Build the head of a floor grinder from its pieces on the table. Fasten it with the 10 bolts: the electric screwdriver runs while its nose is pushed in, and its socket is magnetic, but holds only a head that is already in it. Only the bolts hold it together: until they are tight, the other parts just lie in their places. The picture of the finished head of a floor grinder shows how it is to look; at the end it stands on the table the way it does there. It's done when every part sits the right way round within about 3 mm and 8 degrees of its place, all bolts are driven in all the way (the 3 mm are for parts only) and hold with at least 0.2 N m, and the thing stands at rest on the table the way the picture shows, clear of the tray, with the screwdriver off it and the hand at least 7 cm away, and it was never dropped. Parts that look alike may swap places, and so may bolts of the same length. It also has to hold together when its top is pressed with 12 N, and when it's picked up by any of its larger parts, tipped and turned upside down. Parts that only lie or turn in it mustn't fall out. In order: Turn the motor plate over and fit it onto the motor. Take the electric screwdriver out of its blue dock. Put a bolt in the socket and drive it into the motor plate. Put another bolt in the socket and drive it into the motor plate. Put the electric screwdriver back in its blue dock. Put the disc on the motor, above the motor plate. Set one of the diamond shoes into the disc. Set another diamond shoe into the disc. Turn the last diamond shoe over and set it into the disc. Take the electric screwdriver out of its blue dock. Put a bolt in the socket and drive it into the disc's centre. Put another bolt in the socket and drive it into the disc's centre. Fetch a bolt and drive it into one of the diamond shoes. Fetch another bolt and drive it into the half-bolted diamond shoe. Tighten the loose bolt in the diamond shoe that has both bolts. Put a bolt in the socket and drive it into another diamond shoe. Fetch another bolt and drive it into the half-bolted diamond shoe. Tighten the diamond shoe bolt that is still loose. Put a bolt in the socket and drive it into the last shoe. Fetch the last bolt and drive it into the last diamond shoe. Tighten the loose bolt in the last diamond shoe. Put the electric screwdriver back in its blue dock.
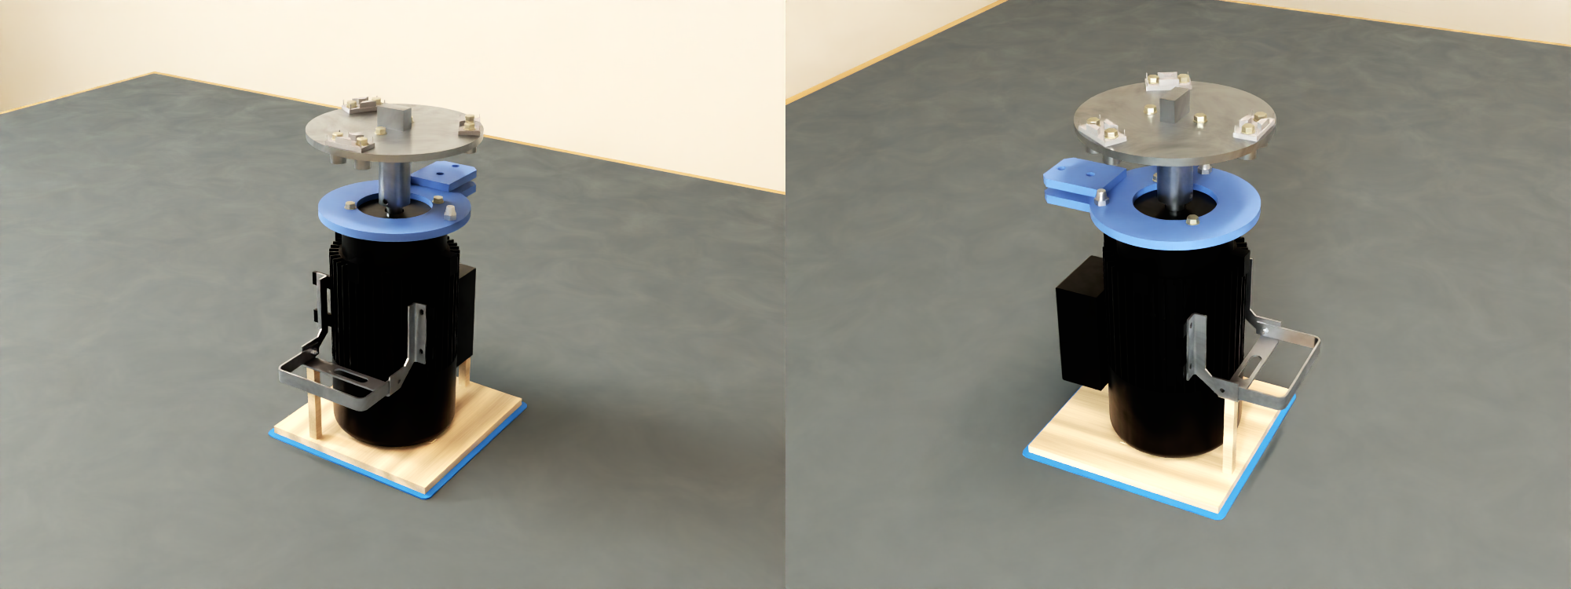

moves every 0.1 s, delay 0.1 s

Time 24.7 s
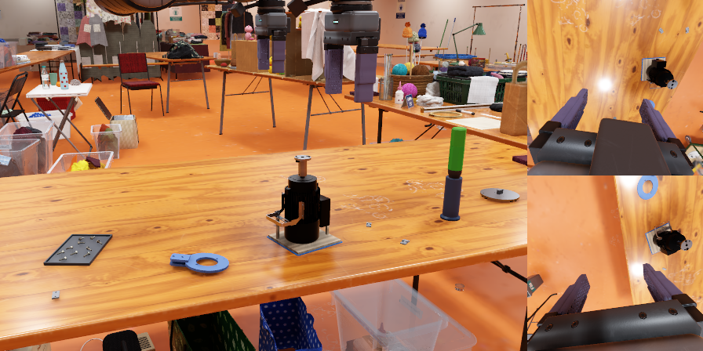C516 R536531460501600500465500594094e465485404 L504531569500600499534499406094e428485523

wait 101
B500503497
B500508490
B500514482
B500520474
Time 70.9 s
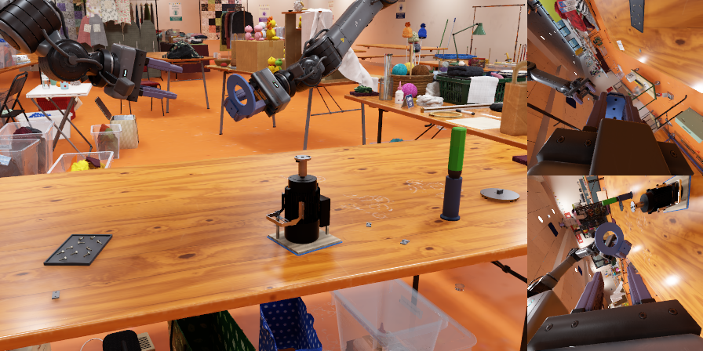C516 R458528508576524561477597491041e353460494 L482546525426531441559572464030e577481613

L517505500501504483500e515487493
L518506499501505483500
L518505499501506483500
L517505500502506483500
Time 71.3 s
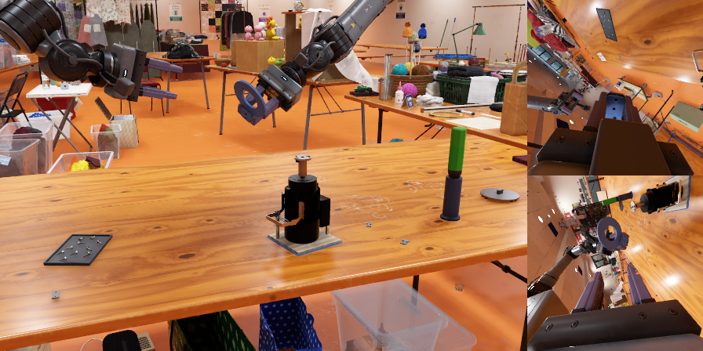C516 R458528508576524561477597491041e353460494 L490550525433551446574555460030e583476610

L517506500502506484500
L517505500502506484500
L518505499503507484500
L518505499503508485500
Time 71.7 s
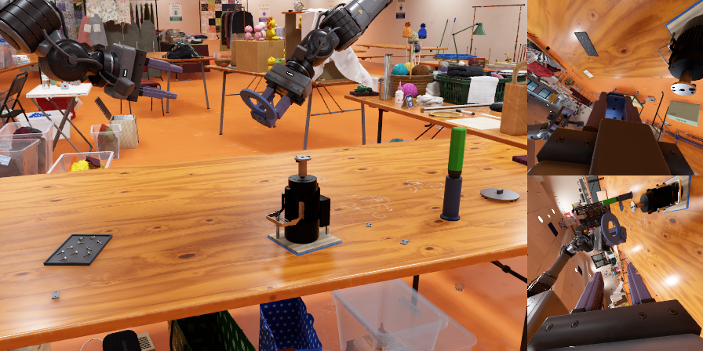C516 R458528508576524561477597491041e353460494 L498553526444569455581536455030e587471606

L519505499503508485500
L519505501503508485500
L519504500504509485500
L518504500505509485500
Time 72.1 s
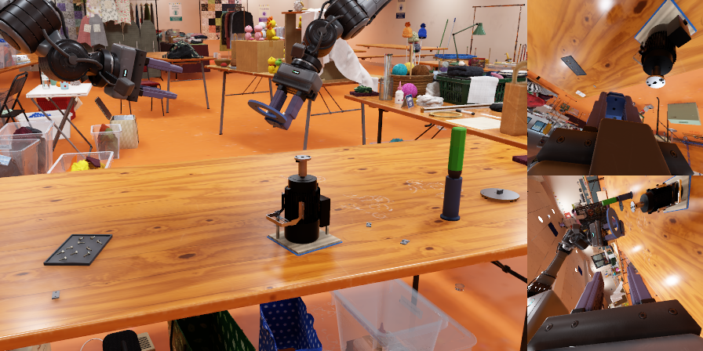C516 R458528508576524561477597491041e353460494 L507556526457583465582520446030e590468599

L519504500505509486500
L519504501505509486500
L519504500506510486500
L518504500506510487500
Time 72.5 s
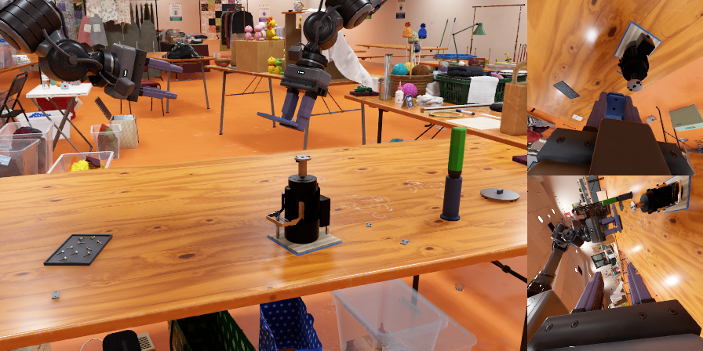C516 R458528508576524561477597491041e353460494 L516558526473594478576506435030e590466589

L519503500506510488500
L519503502507510488500
L519504501508510488500
L519505500508510489500
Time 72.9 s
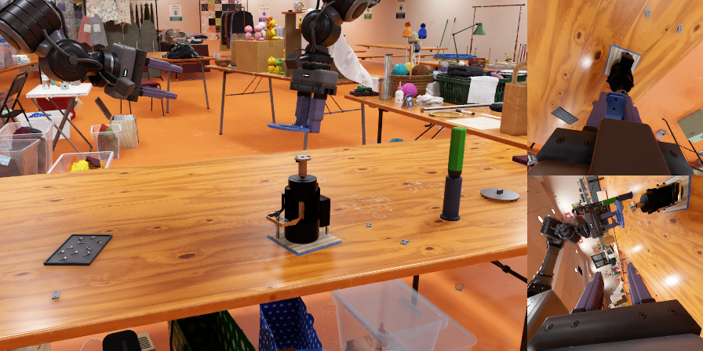C516 R458528508576524561477597491041e353460494 L524560527490599491565500424030e588464578

L518509500506508491500
L516517500504505495500
L512521500502502498500
L507518500
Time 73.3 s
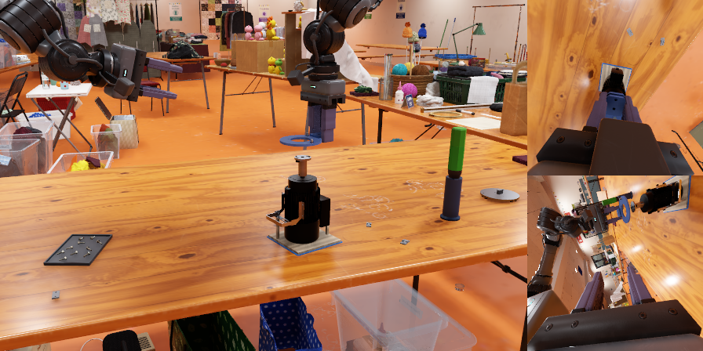C516 R458528508576524561477597491041e353460494 L532566527501600500557500418030e585464569

L502511500
L500504500
hold
hold
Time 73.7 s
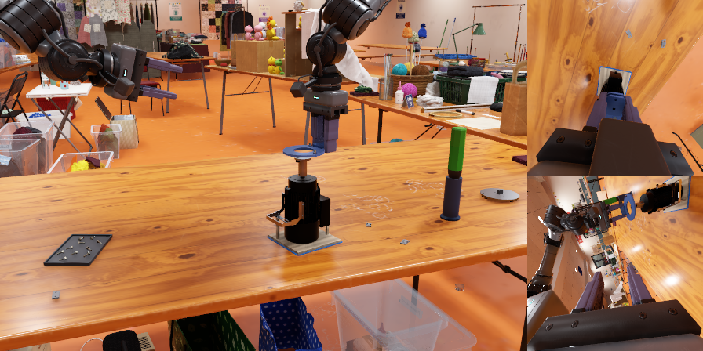C516 R458528508576524561477597491041e353460494 L533570527501600500557500418030e584466569

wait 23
L500502499
L499506499499501501500
L498512499
L499519500
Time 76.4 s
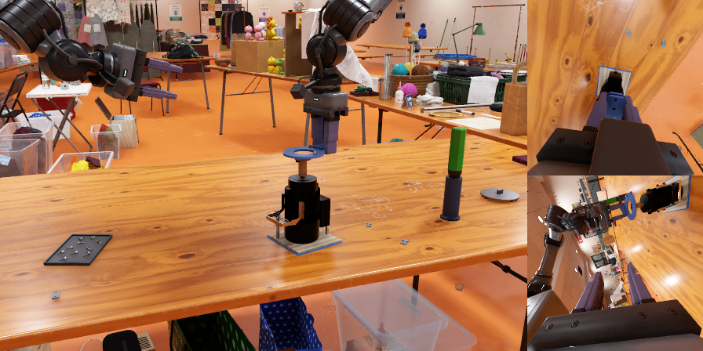C516 R458528508576524561477597491041e353460494 L533572527500600500556499417030e584466570

L500521500499500502500
L501519501498500503500
L502514501498500503500
L501511500498500503500
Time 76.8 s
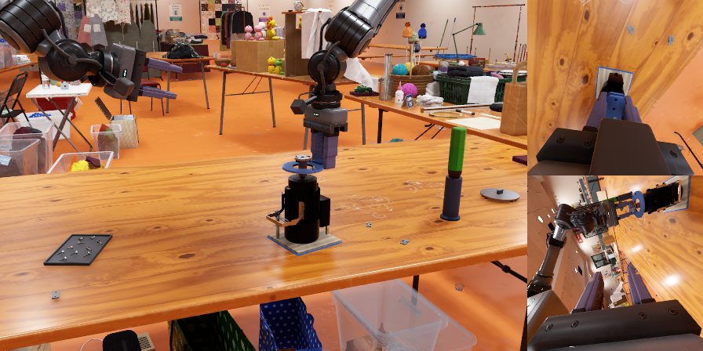C516 R458528508576524561476597491041e353460494 L533581527498600499556500417030e581470571

L500508499498500502500
L500505500
L499503500
L499502500
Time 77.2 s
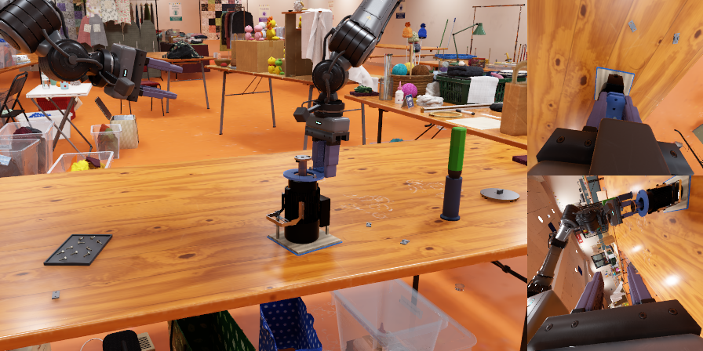C516 R458528508576524561477597491041e353460494 L534585527496600497556499417030e581471572

L499502500
L500502500
L500502499
L499501499
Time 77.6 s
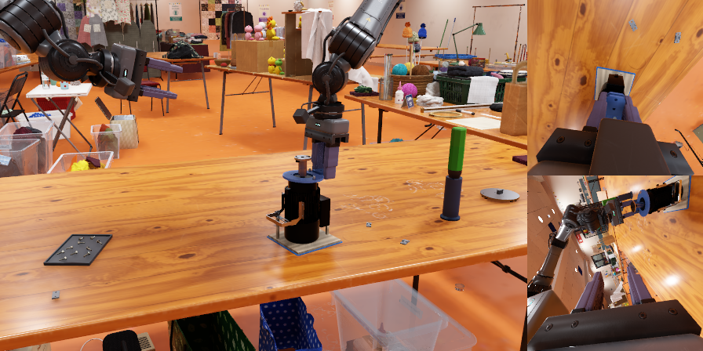C516 R458528508576524561477597491041e353460494 L533586527495600496556500417030e581471572

hold
L498501498
hold
hold
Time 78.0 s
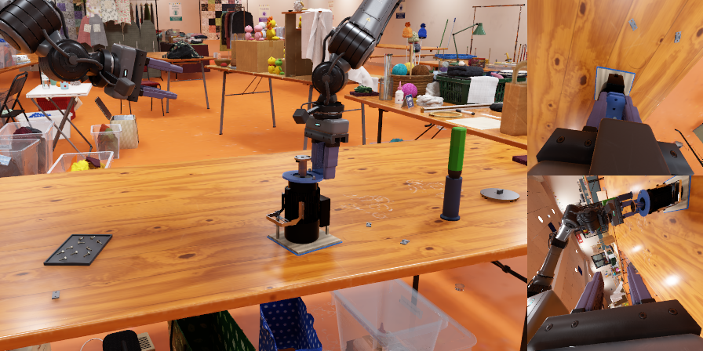C516 R458528508576524561477597491041e353460494 L533586527496600496556500417030e581471572

L498501499501499499500
L498500499502499498500
L499499499501500497500
L499499499501500498500
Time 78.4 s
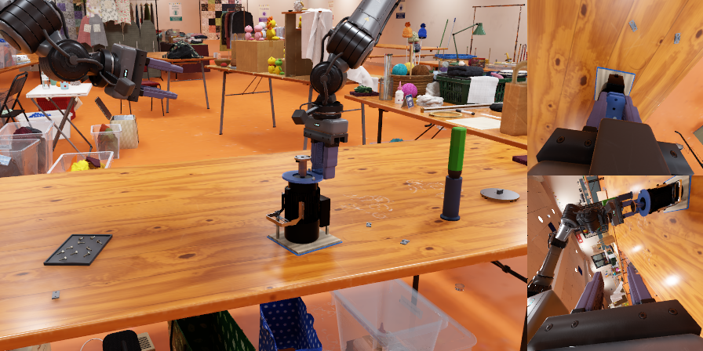C516 R458528508576524561477597491041e353460494 L533585527497600498556500417030e580472571

L500499500501500499500
L500499500501500499500
hold
hold
